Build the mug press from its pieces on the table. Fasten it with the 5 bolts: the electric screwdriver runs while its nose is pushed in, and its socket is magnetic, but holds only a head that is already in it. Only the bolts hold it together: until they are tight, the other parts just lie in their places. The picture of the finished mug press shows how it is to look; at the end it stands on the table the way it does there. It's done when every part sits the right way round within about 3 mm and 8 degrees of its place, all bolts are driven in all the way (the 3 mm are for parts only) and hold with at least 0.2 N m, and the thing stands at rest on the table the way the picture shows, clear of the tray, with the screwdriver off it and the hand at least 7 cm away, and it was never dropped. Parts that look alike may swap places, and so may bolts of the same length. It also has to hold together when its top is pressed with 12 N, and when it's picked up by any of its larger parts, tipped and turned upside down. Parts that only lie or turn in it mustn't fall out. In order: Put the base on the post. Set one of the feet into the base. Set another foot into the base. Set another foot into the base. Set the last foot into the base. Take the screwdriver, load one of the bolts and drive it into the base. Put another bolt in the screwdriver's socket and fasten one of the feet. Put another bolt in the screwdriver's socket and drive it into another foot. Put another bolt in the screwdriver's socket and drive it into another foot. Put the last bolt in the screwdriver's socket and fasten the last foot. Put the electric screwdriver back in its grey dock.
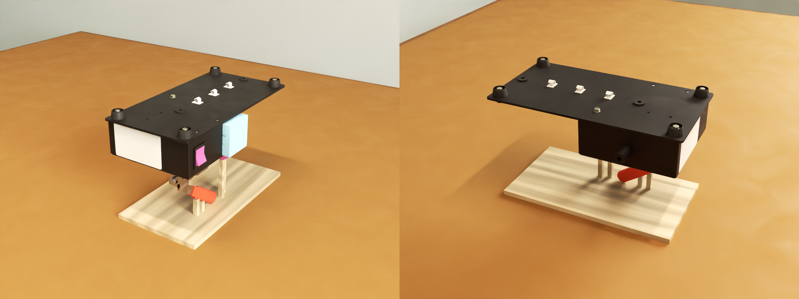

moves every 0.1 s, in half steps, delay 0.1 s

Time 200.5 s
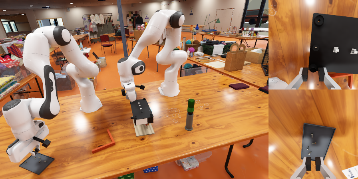C526 R367644383500600500480500402009e386512464 L488626471509600502524500403020e560503525

hold
R502504500 L500498500
R508514501 L500494500
R512526500 L502486498500496500500
R518536499500502502500 L508476497500490500500
R518538499 L519466491500480500540
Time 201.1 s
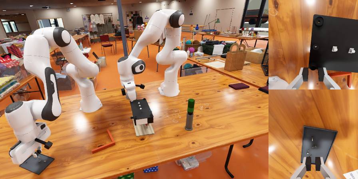C526 R369647383500600500479500402009e386513462 L488624471509600502526500404020e560502526

R516532500 L534458485498468500500
R508520501 L551454476498458502500
R504508499 L566454470498454502500
L580458466498456500500
L585460463498460500500
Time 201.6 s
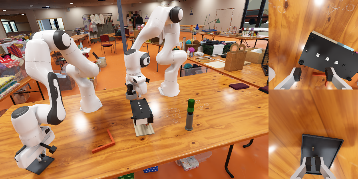C526 R371653383499600500479500402009e387517457 L501612465506600503557499418058e561498541

L587464463498464500500
L589468460498466500500
L589472460498468498500
L591474460498468498500
L591476462500470500500
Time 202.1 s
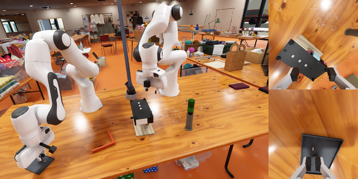C526 R371653383499600500479500402009e387517457 L525603455504600503581498441060e562496551

L591476462498470500500
L591478460498468500500
L591482460498468500500
L593486460498466500500
L593488460498464500500
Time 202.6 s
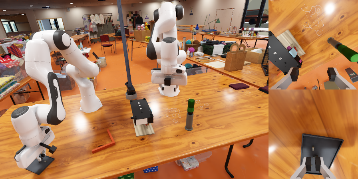C526 R371653383499600500479500402009e387517457 L550598445502600502595499468060e565496551

L591490460498460500500
L587496463498456500500
L580502466498454500500
L565508472498456500500
L543510479496462501500
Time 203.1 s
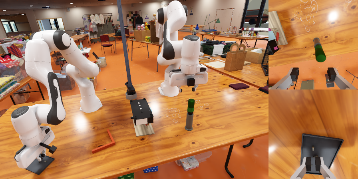C526 R371653383499600500479500402009e387517457 L573597435500600502600500507060e570496544

L523510489496474501500
L511506494498484500500
hold
hold
hold
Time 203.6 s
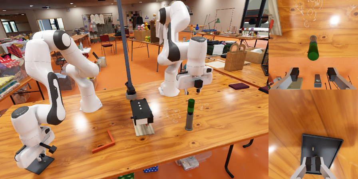C526 R371653383499600500479500402009e387517457 L577598433500600500597500525060e572497541

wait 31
R500504500
R500506500
R500510500
R500510500500502498500
R500512502
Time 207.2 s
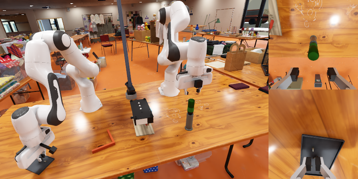C526 R371654383499600500479500402009e387518457 L577598433500600500597500525060e572497541

R498510500
R500510500
R498510500
R498510500
R500508500
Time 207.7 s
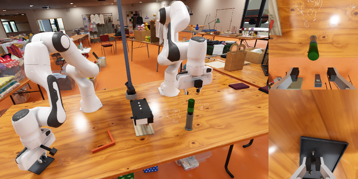C526 R371657383500600500478500402009e386519455 L577598433500600500597500525060e572497541

R500506500
R500504500
R500504500
hold
R500502500
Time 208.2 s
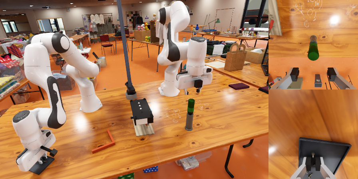C526 R371659383500600500478500402009e386520454 L577598433500600500597500525060e572497541

R498502500
R500504500
R500504500
hold
hold
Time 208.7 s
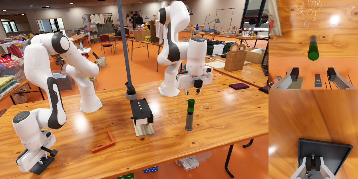C526 R371660383500600500478500402009e386521454 L577598433500600500597500525060e572497541

R500502500
R500504500
R500500500
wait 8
R500500500500500500503
R500498500500500500503
R500498500500500500503
R500500500500500500496
R500500500
